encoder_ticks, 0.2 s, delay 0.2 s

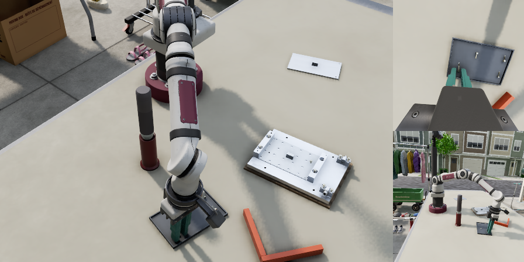R joints 46 68 52 -26 76 123, 357 -389 16, -11 2 -99, 15 99 0, 12. Camera 716 -785 821, -45 57 -69, 77 63 1
2569,2827,2636,1755,2916,3452,12

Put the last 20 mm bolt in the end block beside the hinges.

2569,2826,2637,1755,2915,3453,0
